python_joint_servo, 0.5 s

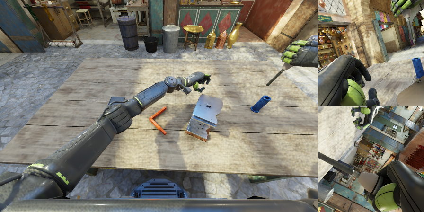R joints 35 62 11 77 104 -70 -124, 555 -524 339, 96 -11 -27, 11 99 -3, 0, tips 15 42 122, 20 50 124, 4 44 122, -12 47 122, -27 53 109. L joints 63 -9 -65 44 124 -23 -54, 585 -264 150, 6 -74 -67, -51 55 -66, 7, tips 18 -31 106, 18 -63 108, 6 -43 74, -9 -40 66, -21 -39 60. Torso joints 358. Base. Head 0 50. Camera 100 -4 562, 64 0 -77, 0 -100 0
right.servo_j([0.605, 1.088, 0.197, 1.348, 1.806, -1.230, -2.166])
right.gripper.move(0.000)
right.move_thumb(0.015, 0.042, 0.122)
right.move_index(0.020, 0.050, 0.124)
right.move_middle(0.004, 0.044, 0.122)
right.move_ring(-0.012, 0.047, 0.122)
right.move_little(-0.027, 0.053, 0.109)
left.servo_j([1.107, -0.158, -1.136, 0.763, 2.171, -0.405, -0.945])
left.gripper.move(0.007)
left.move_thumb(0.018, -0.031, 0.106)
left.move_index(0.018, -0.063, 0.108)
left.move_middle(0.006, -0.043, 0.074)
left.move_ring(-0.009, -0.040, 0.066)
left.move_little(-0.021, -0.039, 0.060)
torso.move(0.358)
base.move(0.000, 0.000, 0.000)
head.move(0.001, 0.872)

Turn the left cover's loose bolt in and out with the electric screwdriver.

right.servo_j([0.408, 1.014, 0.323, 1.712, 1.837, -1.158, -2.071])
right.move_thumb(0.020, 0.067, 0.110)
right.move_index(0.019, 0.029, 0.112)
right.move_middle(0.005, 0.042, 0.121)
right.move_little(-0.028, 0.053, 0.109)
left.servo_j([1.107, -0.158, -1.136, 0.764, 2.171, -0.405, -0.944])
left.move_little(-0.021, -0.040, 0.059)
